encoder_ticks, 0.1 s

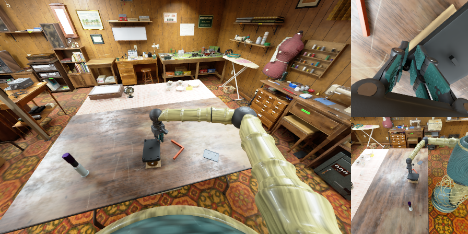R joints 83 21 83 96 83 81 42, 711 80 892, -1 0 -100, -57 82 1, 14. Torso joints 717. Camera 136 -5 1577, 77 -5 -63, -6 -100 0
2994,2284,2992,3141,2991,2973,2524,14,717

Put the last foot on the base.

2994,2284,2992,3141,2991,2974,2524,13,717
